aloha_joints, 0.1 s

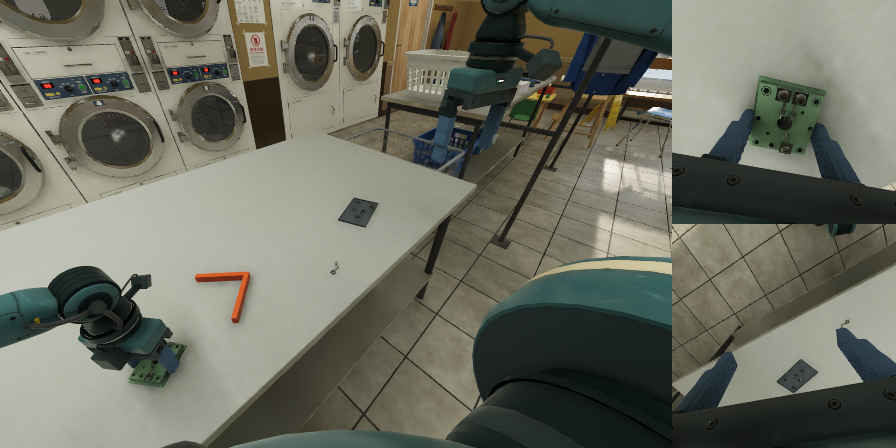R joints -5 116 20 95 117 -101 14, 369 -453 345, 0 0 -100, 0 100 0, 110. L joints 88 34 -109 96 -94 69 27, 460 145 17, 0 0 -100, -59 -81 0, 62. Torso joints 333. Base. Head -30 38. Camera 104 -43 514, 68 -39 -62, -50 -87 0
[1.532, 0.596, -1.911, 1.681, -1.639, 1.211, 0.465, 0.57, -0.080, 2.020, 0.347, 1.665, 2.050, -1.761, 0.238, 1.00, 0.333, 0.000, 0.000, 0.000, -0.522, 0.663]

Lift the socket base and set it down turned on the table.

[1.532, 0.597, -1.911, 1.681, -1.639, 1.211, 0.464, 0.54, -0.080, 2.020, 0.347, 1.665, 2.050, -1.761, 0.239, 1.00, 0.333, 0.000, 0.000, 0.000, -0.522, 0.663]
